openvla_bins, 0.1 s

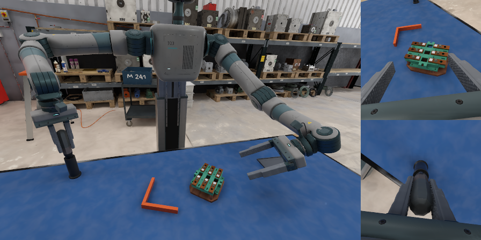R -458 109 652, -4 90 44, -70 29 -65, 31. L 247 163 605, -88 38 28, 10 -43 90, 110. Base. Camera 551, 4 -90 -44

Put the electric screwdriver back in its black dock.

129 128 128 128 128 128 42 128 128 128 128 128 128 218 128 128 128
